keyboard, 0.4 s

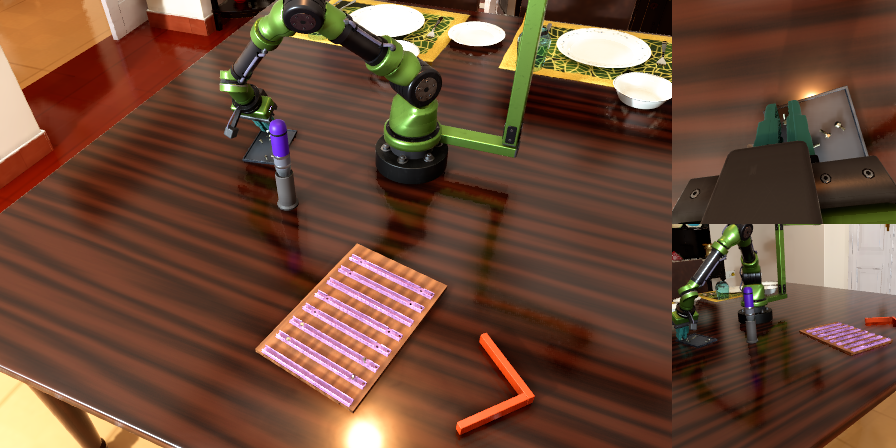R -212 797 1254, 20 85 49, 93 0 -37, 11. Camera 819, -3 68 74, 100 4 0

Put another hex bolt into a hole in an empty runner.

> d1 f4 w1
